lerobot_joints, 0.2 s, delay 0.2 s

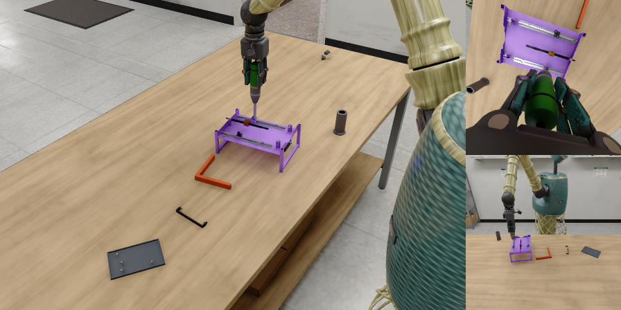R joints 159 27 -33 104 -16 -44 -100, 560 -676 259, -2 -3 -100, 94 -33 -1, 35. Torso joints 608. Base. Camera 414 646 946, 14 -78 -61, -99 -15 -3
{"j1.pos": 158.8, "j2.pos": 27.1, "j3.pos": -32.9, "j4.pos": 103.8, "j5.pos": -15.9, "j6.pos": -44.4, "j7.pos": -100.4, "grip.pos": 31, "t1.pos": 608.2, "forward.pos": 0.0, "left.pos": 0.0, "turn_left.pos": 0.0}

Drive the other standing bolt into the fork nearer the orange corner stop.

{"j1.pos": 159.2, "j2.pos": 28.1, "j3.pos": -32.8, "j4.pos": 103.9, "j5.pos": -15.7, "j6.pos": -43.9, "j7.pos": -100.9, "grip.pos": 23, "t1.pos": 608.0, "forward.pos": 0.1, "left.pos": 0.0, "turn_left.pos": 0.0}
